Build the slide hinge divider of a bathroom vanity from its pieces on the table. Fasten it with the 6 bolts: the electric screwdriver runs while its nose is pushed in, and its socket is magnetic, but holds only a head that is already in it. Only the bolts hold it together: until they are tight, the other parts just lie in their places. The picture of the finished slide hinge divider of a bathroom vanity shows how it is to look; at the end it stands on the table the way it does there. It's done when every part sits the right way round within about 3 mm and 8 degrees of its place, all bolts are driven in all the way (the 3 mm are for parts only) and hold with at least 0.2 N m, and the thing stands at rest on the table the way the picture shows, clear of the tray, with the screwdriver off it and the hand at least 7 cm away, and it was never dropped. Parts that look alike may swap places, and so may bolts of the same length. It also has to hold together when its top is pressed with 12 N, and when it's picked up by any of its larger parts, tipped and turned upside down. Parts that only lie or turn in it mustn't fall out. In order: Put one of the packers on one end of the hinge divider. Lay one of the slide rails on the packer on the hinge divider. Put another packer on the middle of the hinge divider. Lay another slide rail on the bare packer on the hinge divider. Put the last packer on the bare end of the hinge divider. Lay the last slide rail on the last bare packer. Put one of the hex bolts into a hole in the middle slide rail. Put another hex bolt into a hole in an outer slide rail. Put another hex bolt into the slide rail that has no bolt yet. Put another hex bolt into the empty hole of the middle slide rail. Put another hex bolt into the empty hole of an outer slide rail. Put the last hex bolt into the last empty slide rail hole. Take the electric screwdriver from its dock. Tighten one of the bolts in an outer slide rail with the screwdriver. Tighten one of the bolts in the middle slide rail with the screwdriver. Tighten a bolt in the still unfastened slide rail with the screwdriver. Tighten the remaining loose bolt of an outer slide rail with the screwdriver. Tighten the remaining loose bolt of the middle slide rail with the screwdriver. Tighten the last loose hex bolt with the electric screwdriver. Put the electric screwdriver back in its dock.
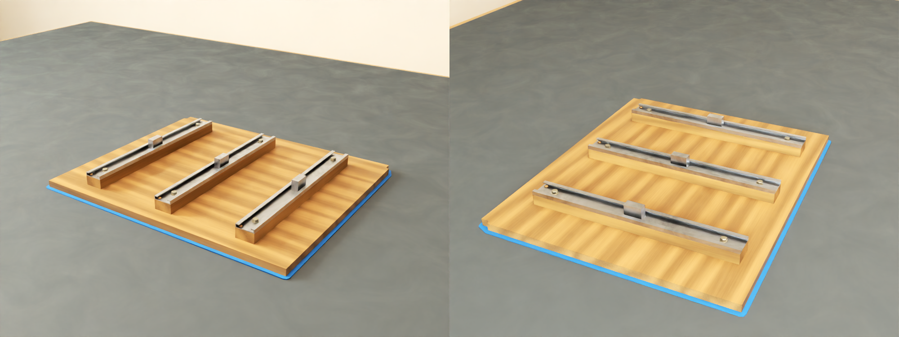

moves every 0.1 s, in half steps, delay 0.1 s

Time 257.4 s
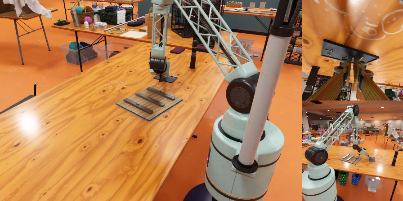C530 R521675638515559579402500518006e520510556

hold
R500504500
R499504502
R498500501
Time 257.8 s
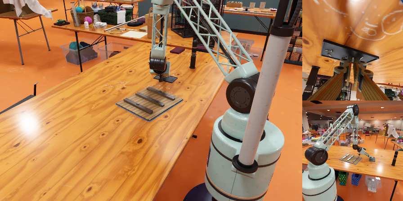C530 R521675638515559580402500518006e519510556

R500496500
R500490500
R500486500
R502486499
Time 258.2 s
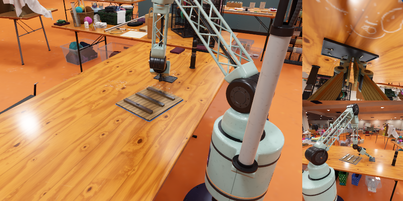C530 R521674638515559579402500518006e520509556

R502490499
R500494500
hold
hold
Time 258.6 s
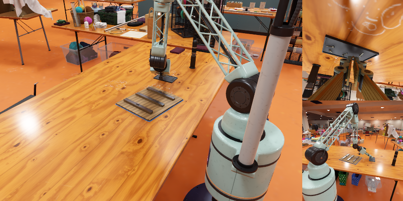C530 R521672637515559579402500518006e521507554

hold
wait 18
R497490497501502504500
R493472490501508510500
R481458472499522525500
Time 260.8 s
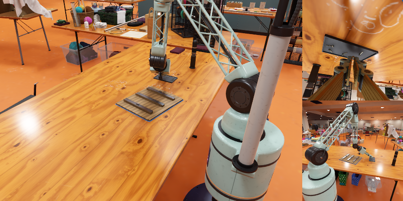C530 R520671637515559580402498520006e521507554

R464458450499540546500
R452464431499554559500
R446472420499560565500
R446478418501562565500
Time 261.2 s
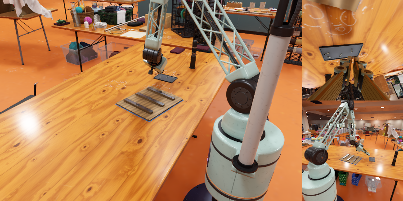C530 R511661623517565574426459553006e520495536

R446484420501564565500
R445490423500568563500
R445492423500568561500
R444494421502570560500
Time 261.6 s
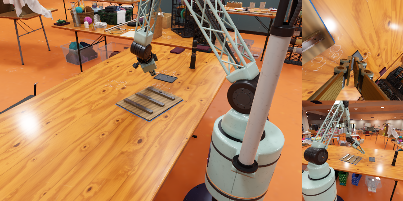C530 R501659607520571568477436573006e517490525

R448494418503572558500
R445496416504572555500
R443498415506574553500
R443500417505576551500
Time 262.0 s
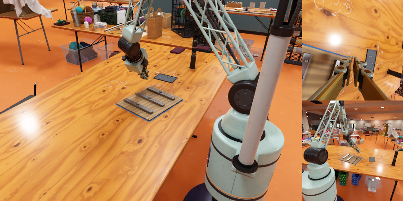C530 R489657589522577560545437563006e513487513

R444500419505578551500
R444498419506578548500
R444500419508580546500
R444504421509580543500
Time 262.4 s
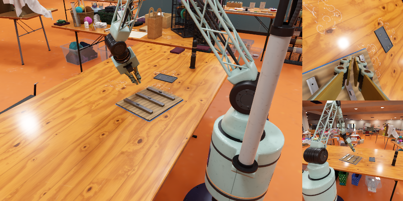C530 R475657568526582550593464510006e507486501

R443508423508580541500
R444514427509580537500
R451522429508578533500
R463524440508564527500
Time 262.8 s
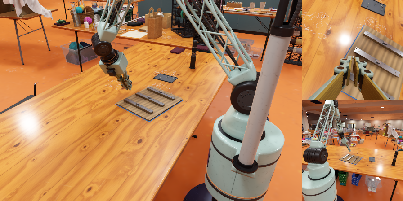C530 R463660552530586541587492451006e501490496

R476520461505542517500
R485512479501522510500
R496506493497510505500
hold
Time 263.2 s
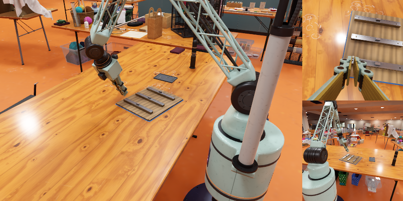C530 R459662546532587537575501434006e497492494

hold
R500500500
hold
hold
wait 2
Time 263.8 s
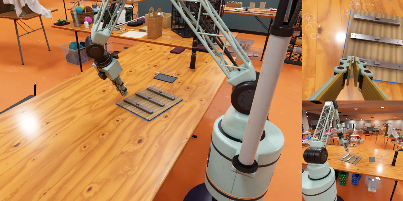C530 R459662547531588536575501434006e498491495

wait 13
R500502500
R500506500
R500510500
R501512502
R502510501501500502500
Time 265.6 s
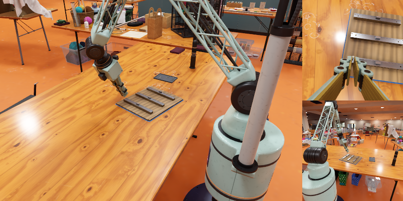C530 R459664547531588536575500434006e497492495

R502510501
R502510501
R501512502
R501510502
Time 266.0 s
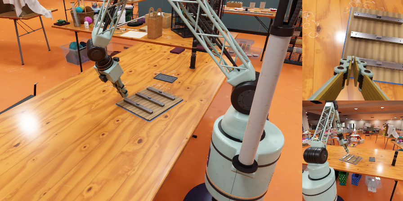C530 R460667547531588536575501434006e496494496

R498510501
R500510500
R500512500
R500512500
